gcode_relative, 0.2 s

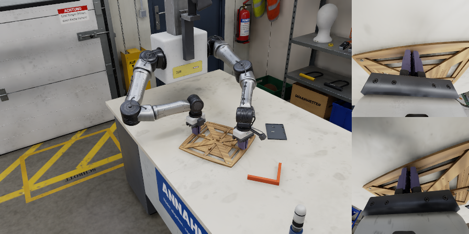R 407 -154 26, 0 1 -100, -17 98 1, 6. L 649 -38 29, 0 0 -100, 13 -99 0, 5. Base. Camera 1524 -852 896, -77 40 -51, 49 87 -6

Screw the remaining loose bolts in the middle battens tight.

T1 G91 G1 X0.0 Y0.0 Z0.0 A0.0 B0.1 C-25.0 S6.0
T2 G91 G1 X0.0 Y0.0 Z0.0 A0.0 B0.1 C-24.5 S6.2
